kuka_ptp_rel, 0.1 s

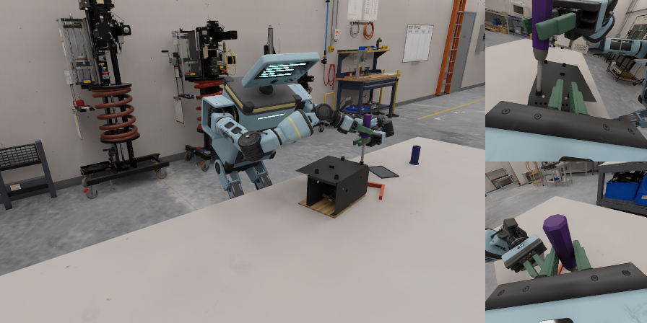R joints 108 9 -63 87 -126 49 21, 628 142 301, 53 76 -38, 82 -57 0, 27. L joints 86 52 -50 88 -36 63 -75, 562 179 224, 3 -99 -13, -100 -3 0, 14. Torso joints 351. Base. Camera 1352 -924 624, -79 50 -35, 54 84 -4

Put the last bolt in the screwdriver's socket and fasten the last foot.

R: PTP_REL {A1 -0.22, A2 0.08, A3 -0.07, A4 0.10, A5 -0.16, A6 -0.13, A7 0.01}
R: GRIP(0.0)
